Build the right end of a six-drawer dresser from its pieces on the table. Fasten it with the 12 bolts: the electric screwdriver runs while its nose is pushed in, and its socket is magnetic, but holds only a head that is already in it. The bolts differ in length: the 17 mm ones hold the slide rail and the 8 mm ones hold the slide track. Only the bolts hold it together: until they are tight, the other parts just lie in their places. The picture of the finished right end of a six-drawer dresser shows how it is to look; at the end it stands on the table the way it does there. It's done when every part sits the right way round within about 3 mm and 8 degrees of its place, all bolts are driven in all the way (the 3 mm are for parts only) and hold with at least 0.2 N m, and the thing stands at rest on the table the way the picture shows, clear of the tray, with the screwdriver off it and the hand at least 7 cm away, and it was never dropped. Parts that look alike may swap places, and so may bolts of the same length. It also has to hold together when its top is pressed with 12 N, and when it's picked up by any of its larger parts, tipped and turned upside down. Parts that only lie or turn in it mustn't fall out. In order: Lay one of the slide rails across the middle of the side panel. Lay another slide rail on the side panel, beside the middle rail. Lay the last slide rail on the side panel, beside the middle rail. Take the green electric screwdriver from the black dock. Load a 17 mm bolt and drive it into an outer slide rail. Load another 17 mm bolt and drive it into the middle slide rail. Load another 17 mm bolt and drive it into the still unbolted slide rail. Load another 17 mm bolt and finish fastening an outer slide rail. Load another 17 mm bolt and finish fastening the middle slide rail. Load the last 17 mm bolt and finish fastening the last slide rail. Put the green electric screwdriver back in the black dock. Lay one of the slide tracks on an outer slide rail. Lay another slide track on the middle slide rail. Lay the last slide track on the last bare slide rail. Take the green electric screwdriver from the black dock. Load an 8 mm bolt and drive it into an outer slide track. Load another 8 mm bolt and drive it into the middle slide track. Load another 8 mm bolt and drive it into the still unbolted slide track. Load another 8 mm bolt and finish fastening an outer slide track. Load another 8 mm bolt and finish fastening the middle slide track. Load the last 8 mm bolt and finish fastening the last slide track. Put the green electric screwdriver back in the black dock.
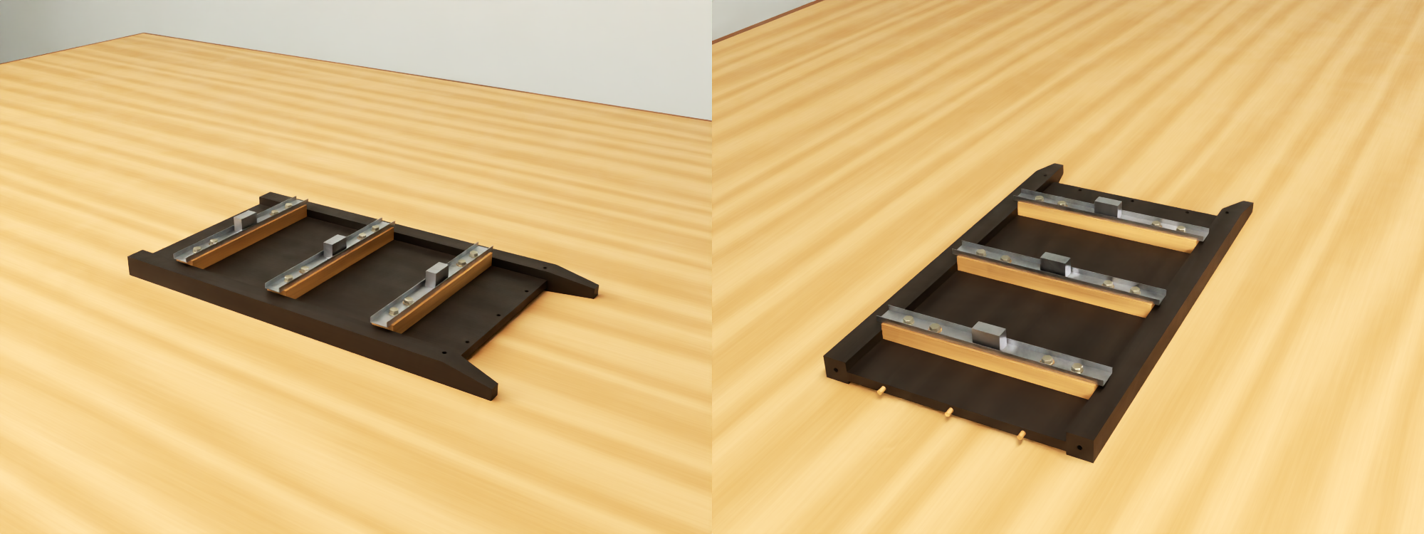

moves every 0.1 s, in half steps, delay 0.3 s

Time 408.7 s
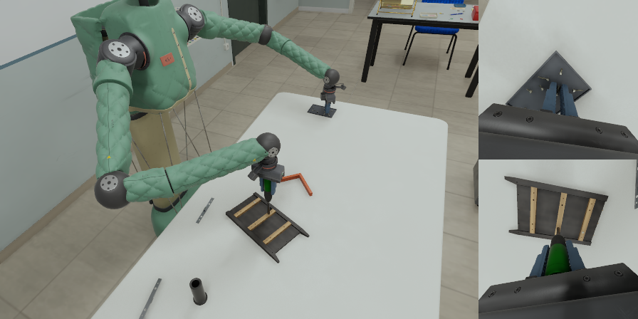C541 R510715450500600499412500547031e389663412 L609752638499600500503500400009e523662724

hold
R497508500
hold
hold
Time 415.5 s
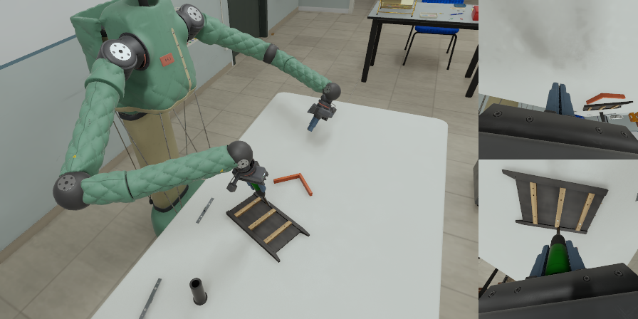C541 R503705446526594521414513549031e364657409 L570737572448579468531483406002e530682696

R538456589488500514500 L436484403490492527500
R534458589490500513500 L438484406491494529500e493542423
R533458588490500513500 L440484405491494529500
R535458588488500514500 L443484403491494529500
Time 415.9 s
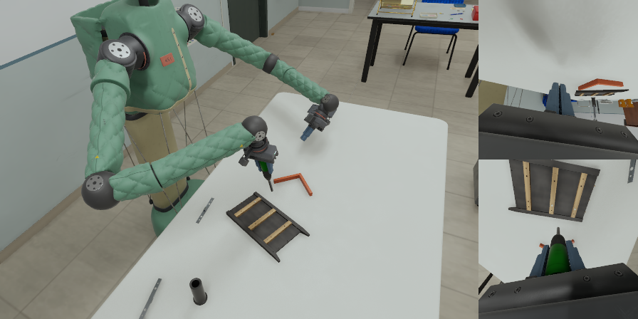C541 R511697463516598513412508548031e385660410 L558736552436565460540484410002e529691683

R536462585490500513500e619484534 L442486398491494529500
R531474572491500512500e599462524 L445490402491496529500
R521486552493500508500 L440492402491496529500
R507500527 L439488404493496528500
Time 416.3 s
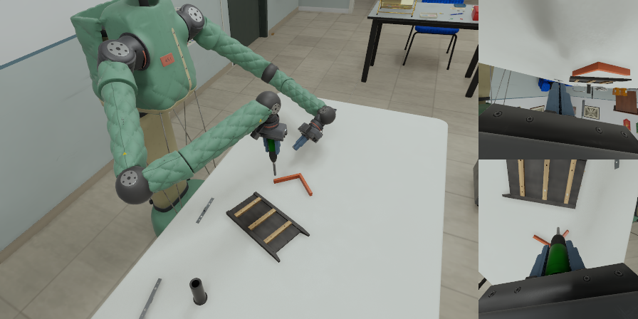C541 R518689481506600505412503547031e409661416 L545733531426548454547488412002e526700669

R496508508 L440486405493496528500
R494504499 L443488403493496528500
L449492411495496526500e472524409
L458492429495498521500
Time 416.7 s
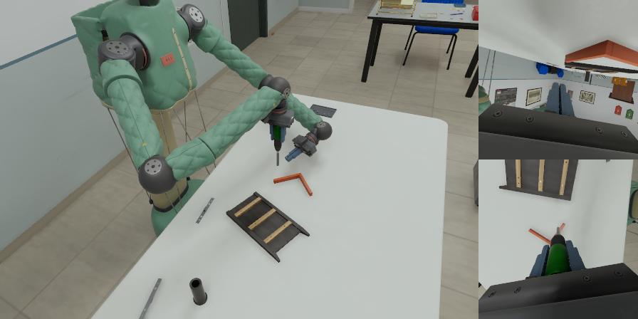C541 R524687492500600499412501547031e422656420 L534731511419529450551493414002e521708652

L474492457495498514500
L485494483
L496496498500500503500
hold
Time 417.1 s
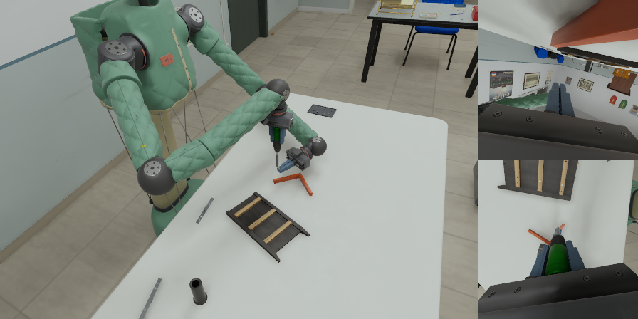C541 R523688491501600500412501547031e422656420 L524730493416512447553499415002e515714636

hold
hold
hold
hold
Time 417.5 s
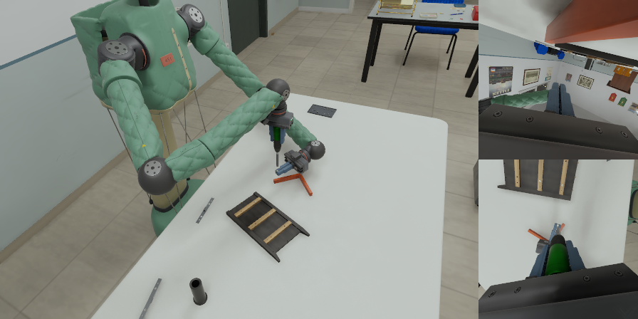C541 R523688492501600500412501547031e422656420 L522729490416508447553500415002e514715633

hold
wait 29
R498500501
R496508498
R495514496
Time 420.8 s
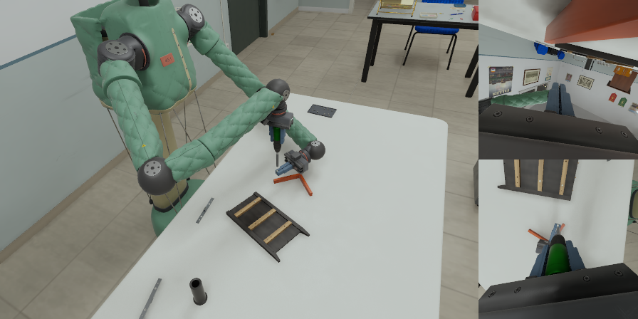C541 R523688491501600500412501547031e422656420 L522730490416509447553500415002e514715633

R496512498
R498508501
R500506503
R500506503
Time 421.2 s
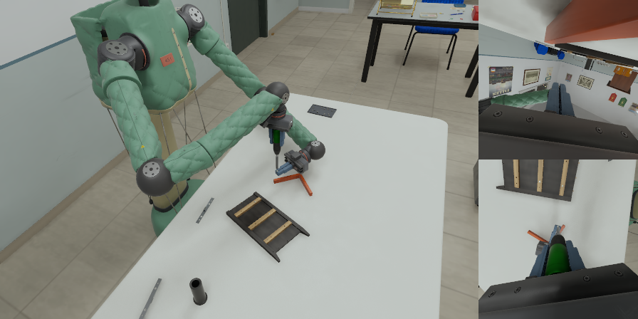C541 R522691490501600500412501547031e421657419 L522730490416509447553500415002e514715633

R500504503 L498496504
R500504503
R500504503
R500506503
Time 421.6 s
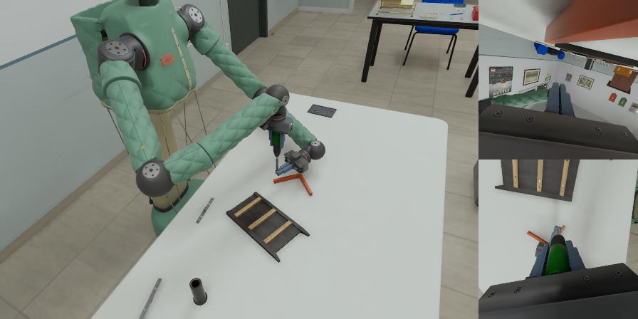C541 R523693490501600500412501547031e420658420 L522730490416509447553500415002e514715633

R501508504
R501508504
hold
R500502503
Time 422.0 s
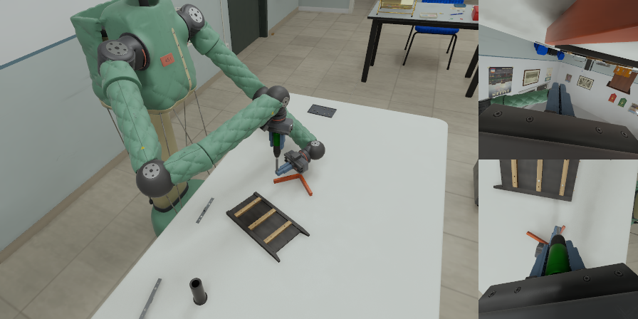C541 R523694490500600500412500547031e420659420 L522730490416509447553501415002e514715634

R498496501
R498494501
hold
hold
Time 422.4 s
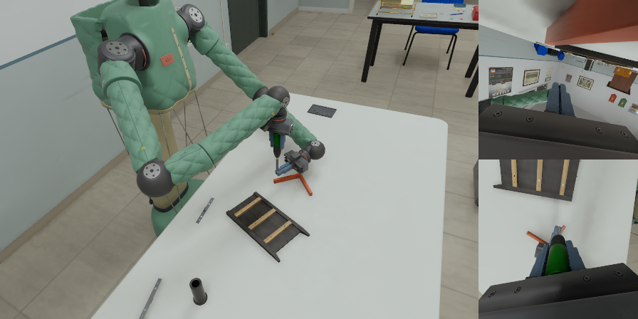C541 R523695490500600500412500547031e420659420 L522730490416509447553500415002e514715634

hold
L500496503
Re505534516
hold
hold
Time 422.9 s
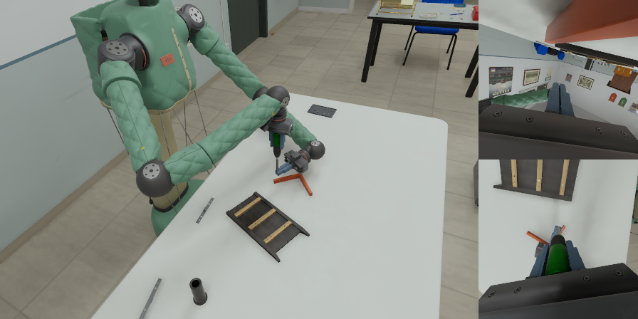C541 R523694490500600500412500547031e420659420 L522730490416509447553500415001e514715634

R500496503
hold
hold
hold
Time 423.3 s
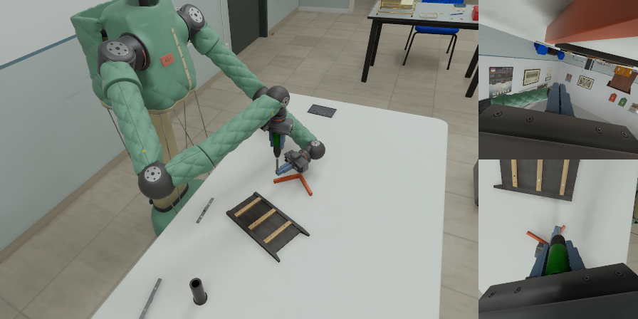C541 R523694490501600500412500547031e420663421 L522730490416509447553500415001e514715634

hold
hold
hold
hold
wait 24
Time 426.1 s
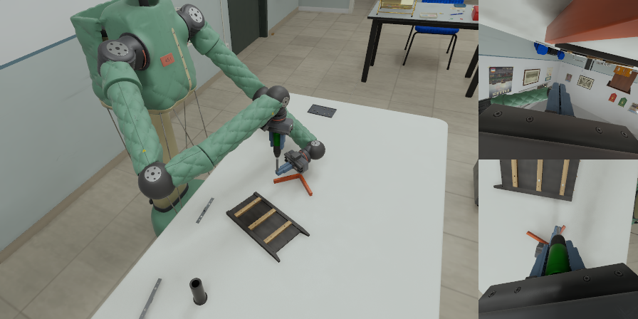C541 R523694490501600500412500547031e420663421 L522730490416509447553500415001e514715634

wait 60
L500496503500500500514
L500496503500500500513
hold
hold
hold
L506498508
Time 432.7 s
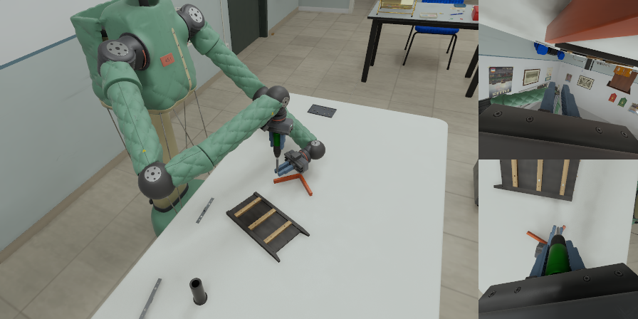C541 R523695490501600500412501547031e420663421 L522729490416509447553501415014e514715634

R498494501 L517496513
R498498484 L531494525500500497500
R499500461 L543494538501500494500
R499504431 L548500562502500486500
R501506410 L544506580503502478500
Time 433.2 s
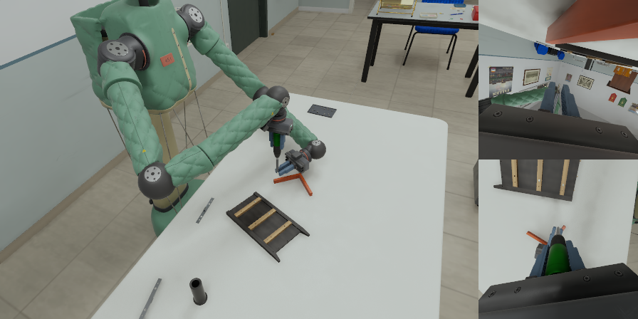C541 R523695490501600500412501547031e420663421 L524729491416509447553501415014e514715634

R499510394 L541506596504502472500
R500510393 L538504601506502471500e531466579
R499508391 L537506604507504470500
R502502394 L538506599506504471500
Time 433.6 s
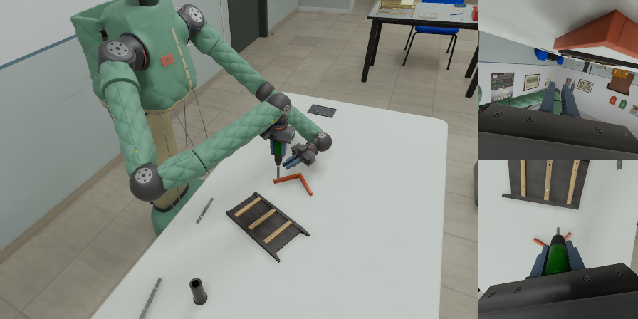C541 R523696477501600500412500547031e413661418 L533730502417517447553497415014e518711643

R503504393 L542508601506504471500
R505506392 L547506607506506471500
R502514409 L544504607507506472500
R500520430 L541504606507506472500
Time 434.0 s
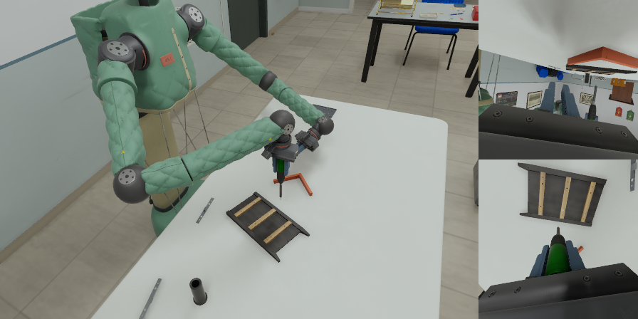C541 R523699454501600500412500547031e404658414 L541732523422537450550490414014e524704662

R499528461498498501500e507504502 L539504603509508471500e515456564
R499530486 L541502599507508470500
R500524500 L544502600509508471500
R498516504 L546506603509508471500
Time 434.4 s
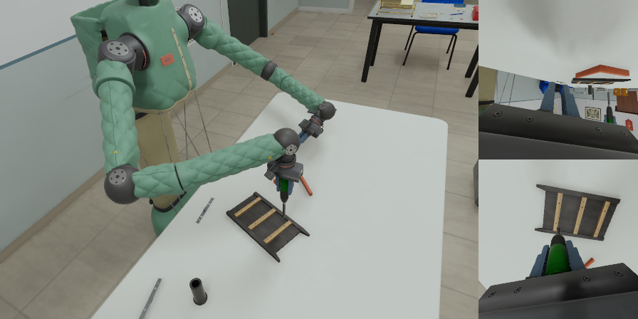C541 R524703434501600500412500547031e399656412 L550734544430555455544484412014e526696680

L545504598507508472500
L544504597510508473500
L542502601510510473500
R498496501 L540502602510510473500e498454551
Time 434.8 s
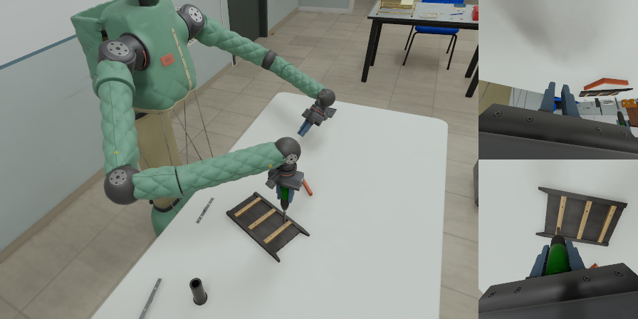C541 R524709432500600500411500546031e398657412 L559735565441571462535481408014e527687695

L542504603510510473500
L545504601510510473500
L543506598511510474500
L544502600513510473500
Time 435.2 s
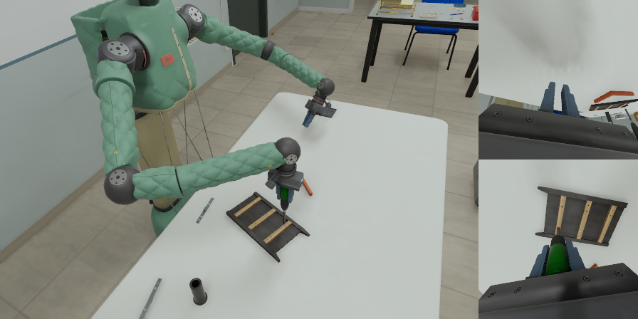C541 R524709433500600500411500546031e398657412 L568736586454584471525481405014e526677709

L544500600513510473500
L546500606513510473500
L545500601514510475500
L543500595514510475500
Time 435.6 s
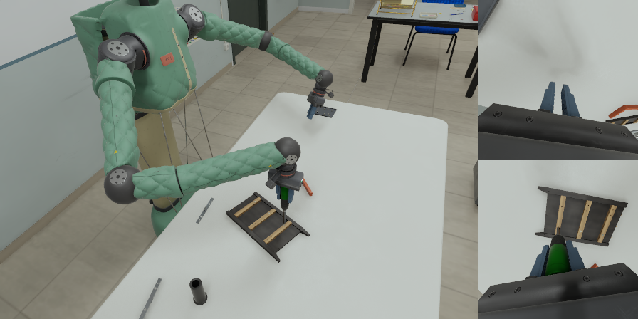C541 R524709433500600500411500546031e398657412 L578738606469593480515484402014e523668721

L542500593514510475500e491466529
L539502590513510478496
L532510571511508482500
L519526546508506487500
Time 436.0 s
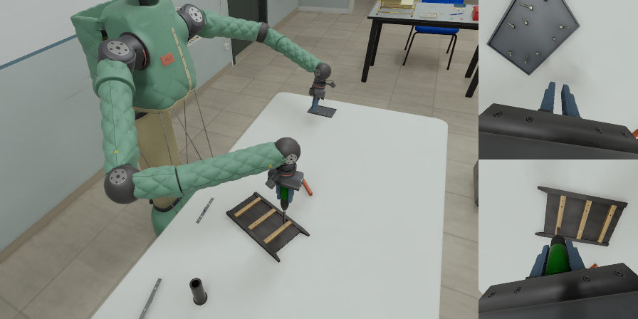C541 R524709433500600500411500546031e399657412 L588738628486599491505491401014e518659731

L509532523
L503528510
L500516503
hold
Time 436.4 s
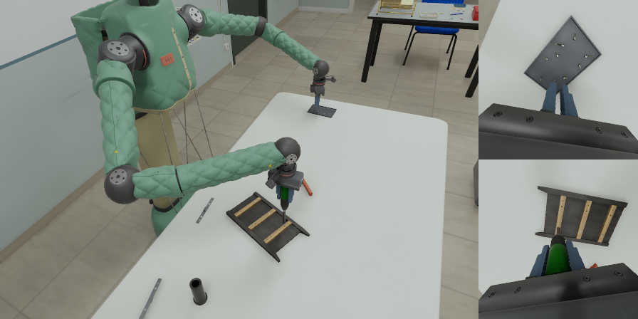C541 R524709433500600500411500546031e399657412 L595742642498600499499499400010e516653737

hold
hold
hold
hold
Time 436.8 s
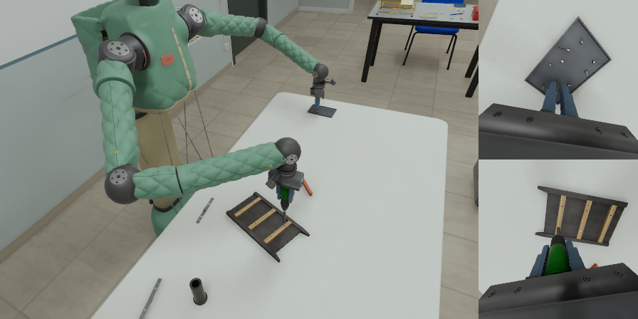C541 R524709433500600500411500546031e399657412 L595746644499600499498499400010e515655736

hold
hold
hold
hold
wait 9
